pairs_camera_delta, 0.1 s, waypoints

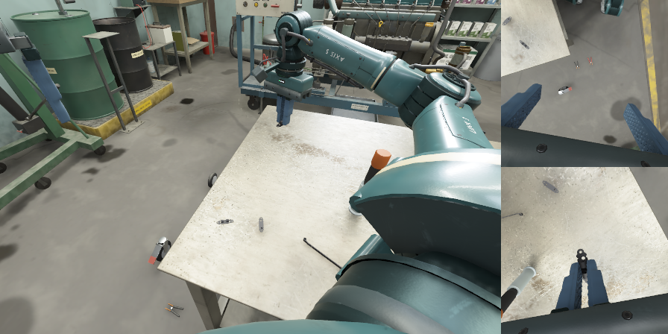R 88 -129 614, -1 75 66, -71 -46 52, 9. L -283 -44 256, 0 75 66, -77 42 -49, 110. Base. Head -40 41. Camera 578, 0 -75 -66

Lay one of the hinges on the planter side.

R: position x=+0 y=+0 z=+1 rotation rx=+0.0 ry=+0.4 rz=+0.1 grip=-1 | L: position x=+0 y=+0 z=-1 | base forward=-2 left=-2 turn_left=-0.9 | head pan=+0.6 tilt=-0.1
